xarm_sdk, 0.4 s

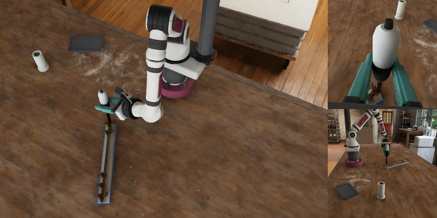R 307 -129 904, -3 -88 -47, -100 3 0, 30. Camera 763 382 1848, -48 -27 -84, -49 87 -1
arm.set_servo_cartesian([306.8, -128.5, 903.7, -179.9, -61.8, -92.1])
arm.set_gripper_position(315)

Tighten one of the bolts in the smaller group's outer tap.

arm.set_servo_cartesian([307.3, -128.4, 901.8, -179.9, -61.8, -92.0])
arm.set_gripper_position(0)
